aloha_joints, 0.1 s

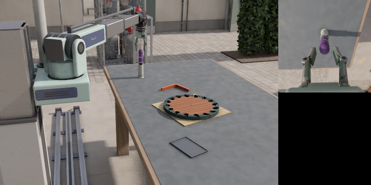R joints -55 91 219 219 0 -91 145, 571 728 215, 0 1 -100, -100 1 0, 48. Torso joints 695. Base. Camera 83 -1375 728, 21 91 -37, 97 -22 -1
[-0.953, 1.591, 0.219, 0.219, 0.004, -1.586, 2.530, 0.50, 0.695, 0.000, 0.000, 0.000]

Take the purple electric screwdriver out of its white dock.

[-0.953, 1.558, 0.219, 0.219, 0.004, -1.553, 2.530, 0.50, 0.695, 0.000, 0.000, 0.000]
